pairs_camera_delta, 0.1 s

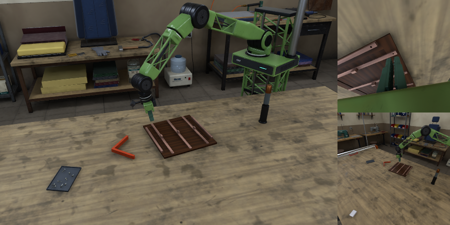R -93 46 1590, 19 83 52, -23 -48 85, 6. Base. Camera 874, -1 -87 -50

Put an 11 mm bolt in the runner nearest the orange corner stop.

position x=-2 y=+5 z=+2 rotation rx=+0.0 ry=-1.7 rz=-1.0 grip=-6
